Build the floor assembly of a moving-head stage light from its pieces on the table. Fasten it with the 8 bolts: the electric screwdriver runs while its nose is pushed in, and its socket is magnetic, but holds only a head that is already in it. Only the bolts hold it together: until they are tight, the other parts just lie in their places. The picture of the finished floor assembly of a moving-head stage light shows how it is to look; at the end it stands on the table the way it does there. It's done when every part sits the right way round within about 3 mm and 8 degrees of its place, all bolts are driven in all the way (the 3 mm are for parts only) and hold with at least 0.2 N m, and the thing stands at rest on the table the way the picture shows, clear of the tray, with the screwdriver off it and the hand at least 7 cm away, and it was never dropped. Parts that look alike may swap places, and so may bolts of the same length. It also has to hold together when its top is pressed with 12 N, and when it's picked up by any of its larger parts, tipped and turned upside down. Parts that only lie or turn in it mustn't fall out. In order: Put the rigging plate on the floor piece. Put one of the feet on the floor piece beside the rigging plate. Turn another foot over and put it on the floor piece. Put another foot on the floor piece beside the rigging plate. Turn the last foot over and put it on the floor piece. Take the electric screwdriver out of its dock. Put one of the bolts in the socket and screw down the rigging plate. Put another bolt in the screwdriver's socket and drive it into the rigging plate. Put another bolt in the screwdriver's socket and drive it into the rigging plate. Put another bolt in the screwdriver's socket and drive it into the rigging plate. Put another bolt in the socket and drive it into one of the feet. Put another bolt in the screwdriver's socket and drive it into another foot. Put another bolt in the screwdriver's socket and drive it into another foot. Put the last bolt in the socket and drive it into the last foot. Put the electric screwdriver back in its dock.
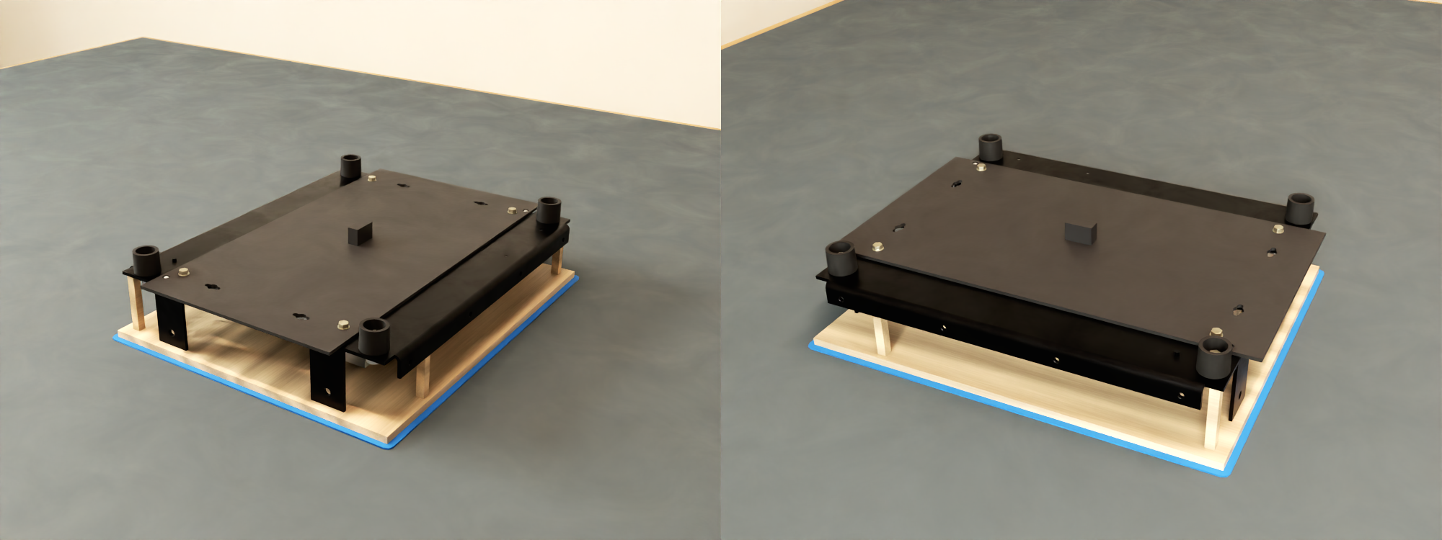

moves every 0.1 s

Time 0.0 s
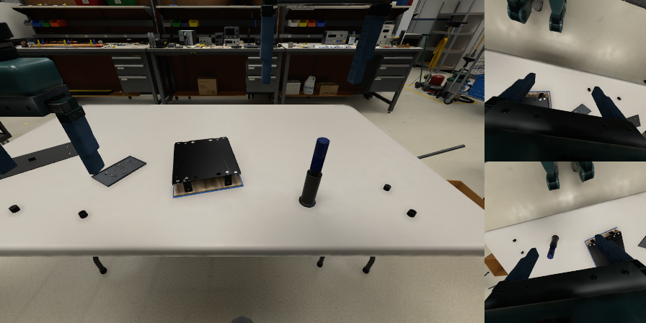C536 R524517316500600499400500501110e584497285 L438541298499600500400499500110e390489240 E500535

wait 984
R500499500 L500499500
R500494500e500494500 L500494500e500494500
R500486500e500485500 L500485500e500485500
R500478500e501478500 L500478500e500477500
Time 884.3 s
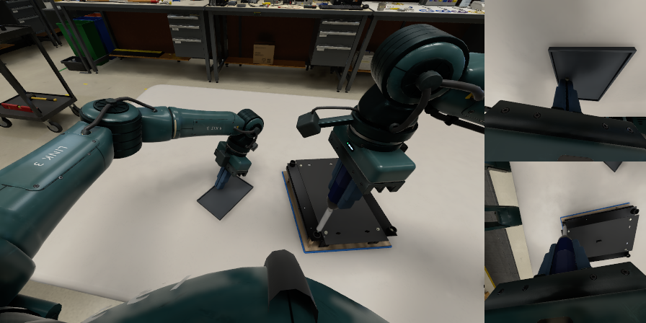C545 R540573301500600499492501600029e610537279 L480622344459587472556500417002e443551321 E510545

hold
hold
hold
hold
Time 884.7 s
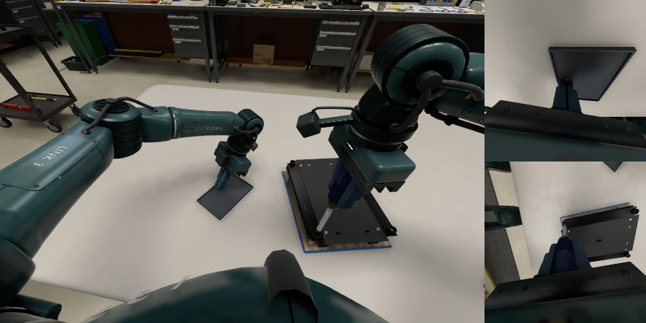C545 R540573301500600499492501600029e610537279 L480622344459587472556500417002e443551321 E510545

hold
hold
hold
hold
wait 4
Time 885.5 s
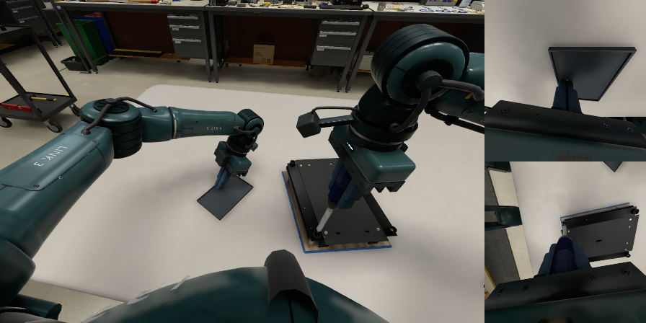C545 R540573301500600499492501600029e610537279 L480622344459587472556500417002e443551321 E510545

hold
hold
hold
hold
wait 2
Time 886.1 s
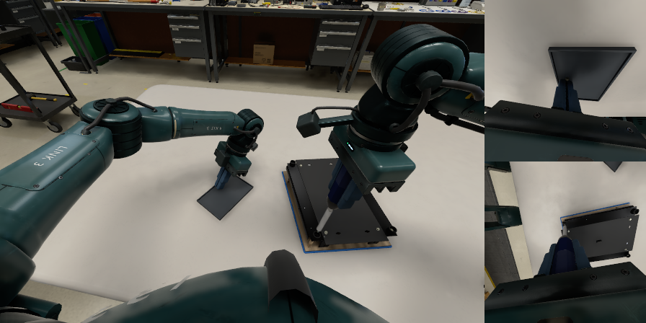C545 R540573301500600499492501600029e610537279 L480622344459587472556500417002e443551321 E510545

hold
hold
hold
hold
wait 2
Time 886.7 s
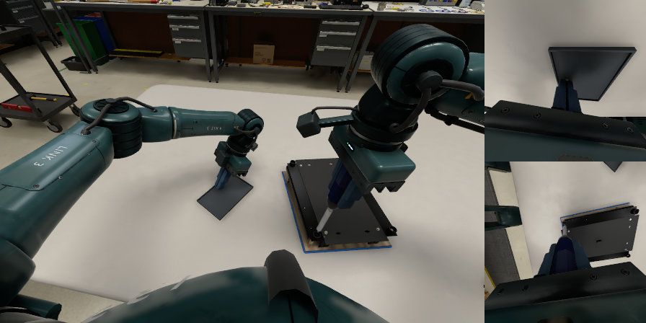C545 R540573301500600499492501600029e610537279 L480622344459587472556500417002e443551321 E510545

hold
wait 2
R500497500 L500500500500500500514
R500494500e501491498 L500500500500500500507
R499490501500502500500e500485499 Le500500500
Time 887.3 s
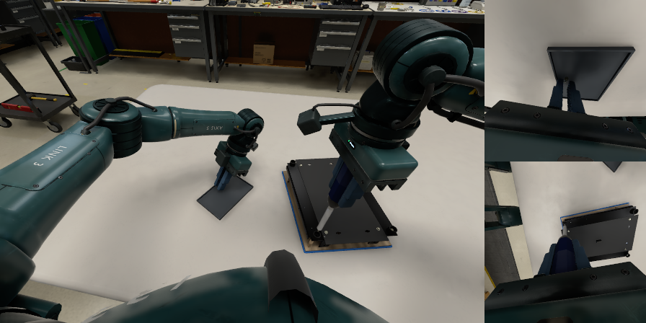C545 R540571301500600499492501600029e610535279 L480622344459587472556499417008e443551322 E510545

R495487505500506500500e496481502
R490488509500510500500e492477504 L500498500
R487491511500515500500e488480507 L500492498500500499500
R485491512501518500500 L502487496499501494500
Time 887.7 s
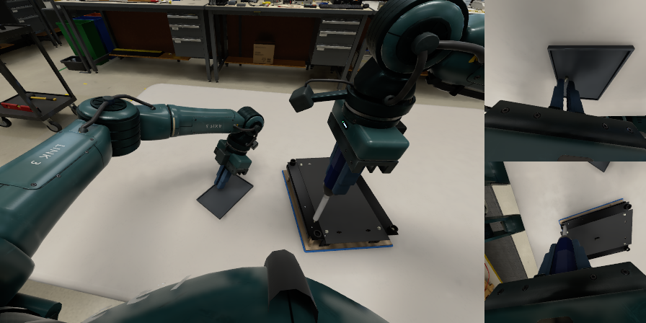C545 R537565305500600499507501600029e607525281 L480619344459587472556499417008e442548322 E510545

R485493511501519500500 L508491491496503484500
R486495511500519500500 L513496488494505476504
R487495512500519500500 L517496487495505472500
R488495512500519500500 L519494485497506469500
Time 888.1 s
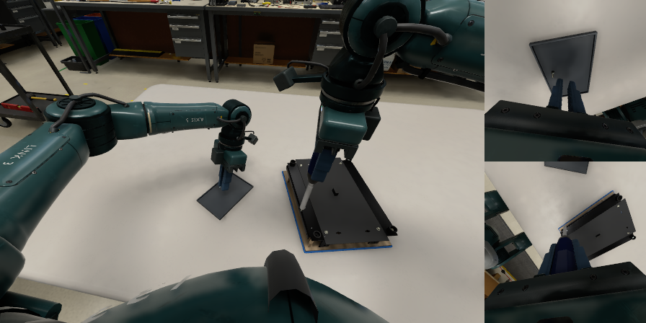C545 R531564310500600499536501593029e600523285 L486617339487594468546477414012e429550320 E510545

R488495511500519500500 L520493485498506469500
R488496509501519500500 L520491487499506470500
R488496509501518500500 L520488489501505469500
R488496509500518500500 L519483490503505469500
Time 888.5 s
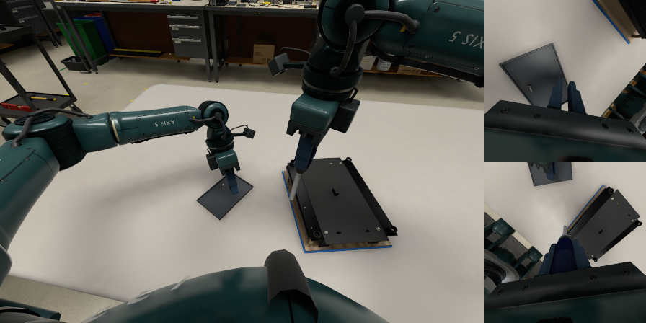C545 R526563314500600500561500579029e595520288 L495613333527590466523460411012e414555315 E510545

R488496509500519500500 L519480489504505469500
R489496510500519500500e487491504 L519477489505504470500
R488496512500519500500 L517475489507503470500
R486496513501519500500 L514475489508502470500
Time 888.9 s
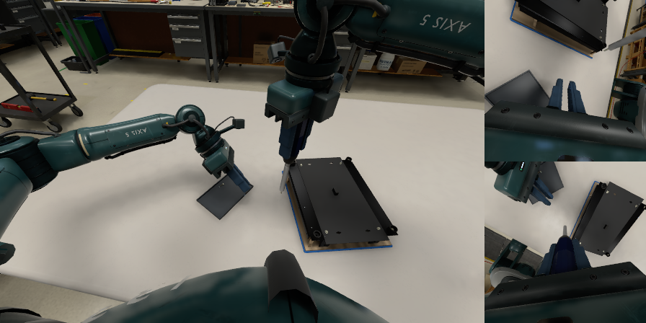C545 R522560319500600499579500561029e589516291 L502603329560574469501461408012e402560307 E510545

R485497513501518500500 L511477489509501470500
R486499513500516500500 L509481491511500470500e479517475
R487502511500513500500 L506487494512499471500
R491505508501508500500 L502493498512498472500
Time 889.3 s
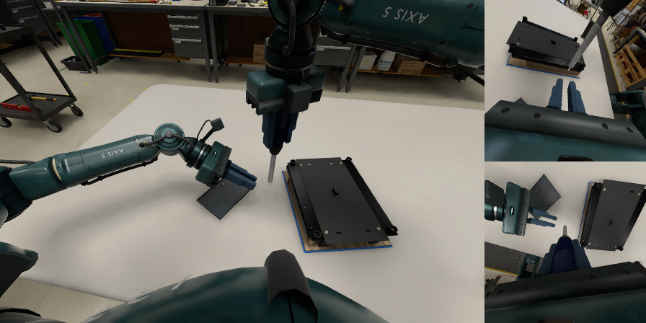C545 R515561325500600500593500536029e582516294 L507594325589541479485483403012e394569296 E510545

R496507503501503500500 L499500502511497475500
R499505500500501500500 L499504504509496481500
L506505501505497489500
L509503499502499496500
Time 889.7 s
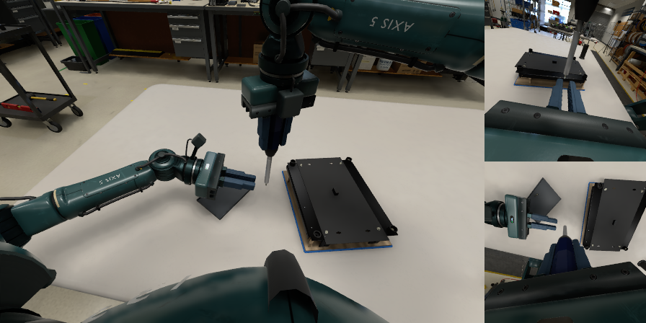C545 R514563325501600500594499533029e581516294 L508595326598516488488500401012e393580287 E510545

L506501499
hold
hold
hold
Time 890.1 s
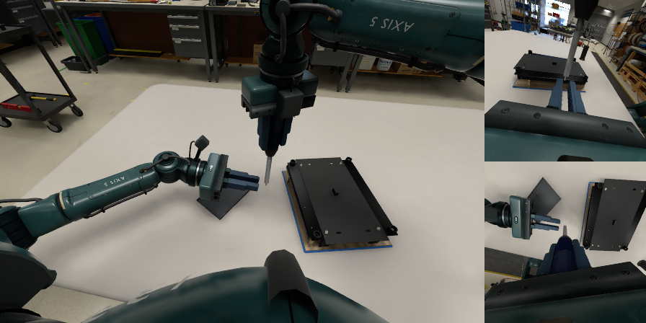C545 R514563325501600500594499533029e581516294 L509595325598515488488500401012e394581287 E510545

hold
hold
hold
hold
hold
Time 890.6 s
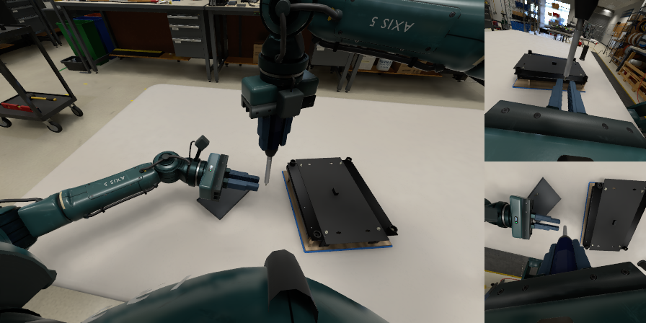C545 R514563325501600500594499533029e581516294 L509595325598515488488500401012e394581288 E510545

hold
hold
hold
hold
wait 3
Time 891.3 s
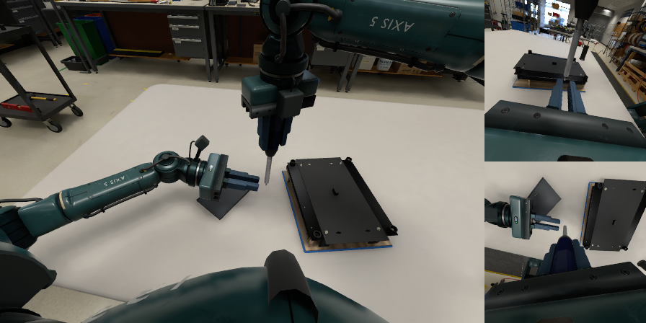C545 R514563325501600500594499533029e581516294 L509595325598515488488500401012e394581288 E510545

hold
hold
hold
hold
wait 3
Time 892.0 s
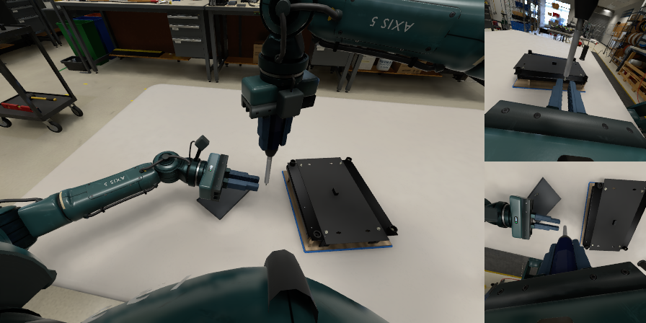C545 R514563325501600500594499533029e581516294 L509595325598515488488500401012e394581288 E510545

hold
hold
hold
hold
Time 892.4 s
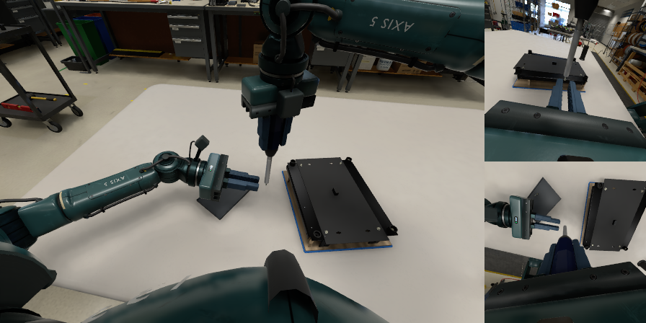C545 R514563325501600500594499533029e581516294 L509595325598515488488500401012e394581288 E510545

hold
hold
hold
hold
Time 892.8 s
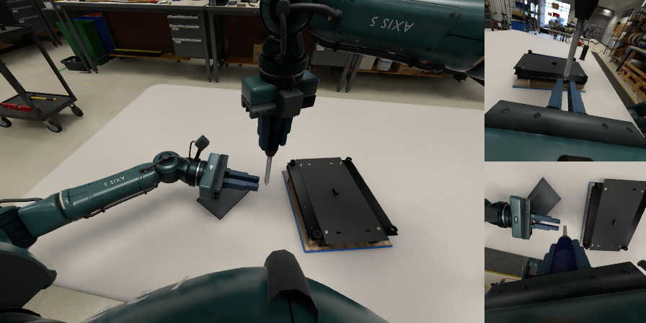C545 R514563325501600500594499533029e581516294 L509595325598515488488500401012e394581288 E510545

hold
hold
hold
hold
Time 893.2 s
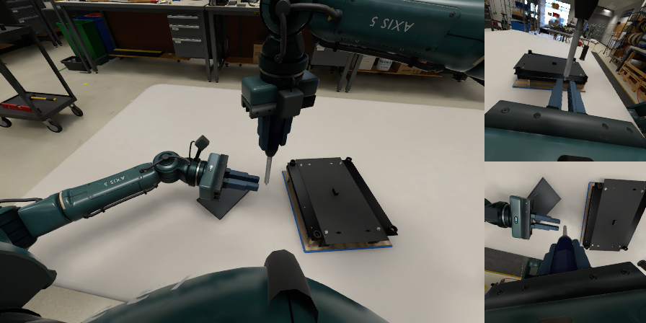C545 R514563325501600500594499533029e581516294 L509595325598515488488500401012e394581288 E510545

hold
hold
hold
hold
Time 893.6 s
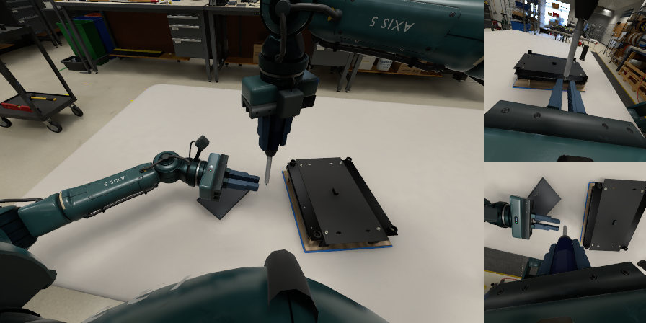C545 R514563325501600500594499533029e581516294 L509595325598515488488500401012e394581288 E510545

hold
hold
hold
hold
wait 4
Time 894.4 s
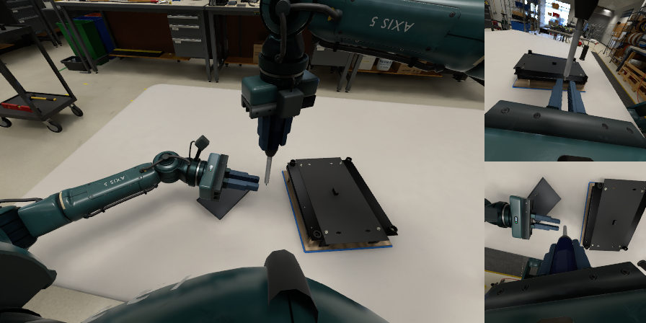C545 R514563325501600500594499533029e581516294 L509595325598515488488500401012e394581288 E510545

hold
hold
hold
hold
